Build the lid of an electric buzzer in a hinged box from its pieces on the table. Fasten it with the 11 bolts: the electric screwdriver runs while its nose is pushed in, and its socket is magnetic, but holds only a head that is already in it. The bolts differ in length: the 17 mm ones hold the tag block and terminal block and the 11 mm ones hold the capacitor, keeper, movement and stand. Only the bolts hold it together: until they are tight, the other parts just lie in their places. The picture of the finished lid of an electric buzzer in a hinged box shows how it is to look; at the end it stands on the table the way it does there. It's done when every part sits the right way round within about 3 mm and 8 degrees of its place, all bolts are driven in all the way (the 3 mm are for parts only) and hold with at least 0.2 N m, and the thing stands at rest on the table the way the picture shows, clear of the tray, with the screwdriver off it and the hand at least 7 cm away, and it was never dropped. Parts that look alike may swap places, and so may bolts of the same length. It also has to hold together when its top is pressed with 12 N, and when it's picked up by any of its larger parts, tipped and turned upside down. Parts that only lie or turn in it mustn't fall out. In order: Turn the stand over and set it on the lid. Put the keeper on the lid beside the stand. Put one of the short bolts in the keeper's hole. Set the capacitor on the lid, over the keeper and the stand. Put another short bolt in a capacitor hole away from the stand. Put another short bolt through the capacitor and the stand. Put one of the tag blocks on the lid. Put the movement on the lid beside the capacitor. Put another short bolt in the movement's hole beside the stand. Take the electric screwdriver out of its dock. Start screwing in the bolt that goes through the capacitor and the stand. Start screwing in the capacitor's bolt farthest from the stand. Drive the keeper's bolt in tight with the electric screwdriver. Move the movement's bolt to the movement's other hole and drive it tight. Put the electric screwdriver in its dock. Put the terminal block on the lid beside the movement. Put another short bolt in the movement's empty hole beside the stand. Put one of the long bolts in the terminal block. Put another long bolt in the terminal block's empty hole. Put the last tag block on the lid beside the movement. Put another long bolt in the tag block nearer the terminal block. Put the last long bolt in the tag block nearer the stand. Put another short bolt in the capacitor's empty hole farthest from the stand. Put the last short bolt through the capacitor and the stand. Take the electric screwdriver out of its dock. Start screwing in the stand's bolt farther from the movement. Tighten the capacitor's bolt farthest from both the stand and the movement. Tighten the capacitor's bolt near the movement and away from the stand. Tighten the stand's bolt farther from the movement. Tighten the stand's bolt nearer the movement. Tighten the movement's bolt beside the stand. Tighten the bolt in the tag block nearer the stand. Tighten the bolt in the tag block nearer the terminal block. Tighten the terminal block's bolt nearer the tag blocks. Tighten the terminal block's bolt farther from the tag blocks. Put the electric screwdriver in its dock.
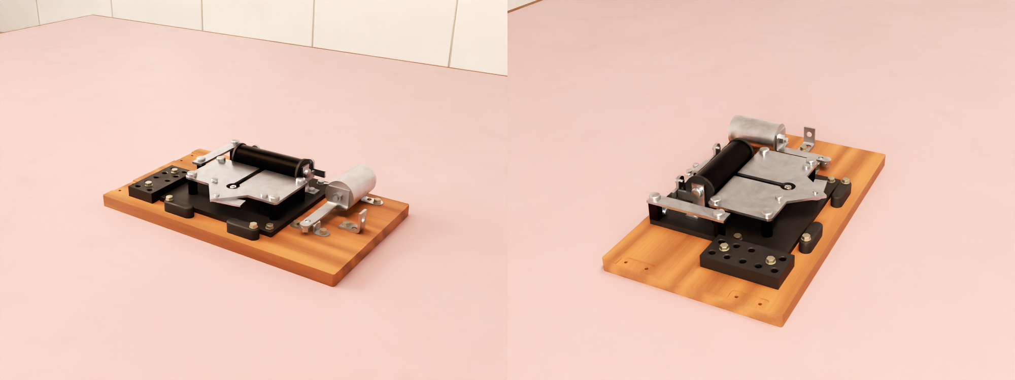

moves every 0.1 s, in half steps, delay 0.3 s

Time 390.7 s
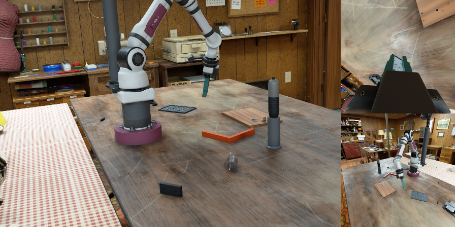C515 R531595687485594532477528407022

R477504537490466490500
R476506535490468490500
R473506535489468488500
R473506535491468487500
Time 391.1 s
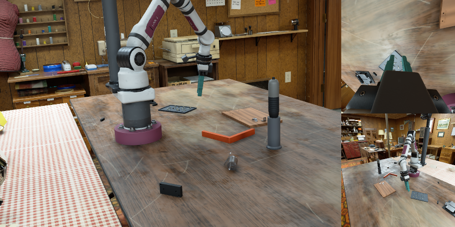C515 R526595695486597520503520402022

R473506535492468489500
R474506536492468489500
R475508533492470489500
R479510528493476490500
